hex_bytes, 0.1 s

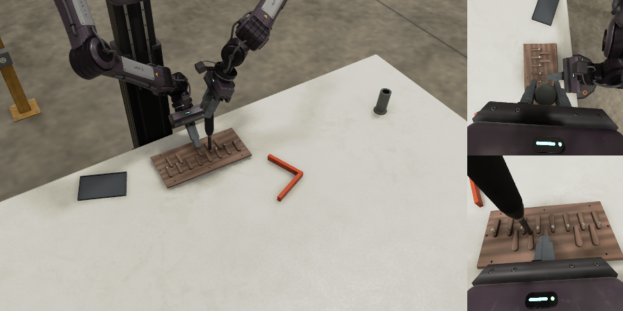R -122 1112 1075, 33 70 -63, -88 0 -47, 0. L -84 947 1062, -42 90 -15, -35 -1 93, 34. Base. Camera 1148, 0 74 68, 100 0 0

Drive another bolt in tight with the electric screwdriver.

800800800800800800FFF800800800800800800FFF800800800
